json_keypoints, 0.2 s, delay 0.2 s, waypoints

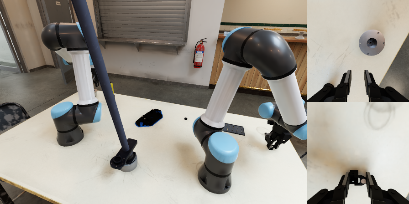R 374 -729 33, 0 0 -100, 30 -95 0, 32. L 571 578 141, 0 0 -100, 93 37 0, 26. Camera -506 -309 682, 83 28 -48, 33 -94 1
{"right": {"points": [373.3, -729.1, 153.1, 365.8, -704.1, 33.1, 381.3, -753.4, 33.0]}, "left": {"points": [571.1, 578.0, 260.7, 592.8, 587.0, 140.8, 550.0, 569.9, 140.6]}}

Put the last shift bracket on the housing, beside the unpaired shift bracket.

{"right": {"points": [373.1, -728.0, 164.2, 367.0, -708.3, 44.1, 379.2, -748.6, 44.3]}, "left": {"points": [570.4, 578.1, 261.0, 592.5, 586.9, 141.1, 549.7, 569.8, 140.8]}}
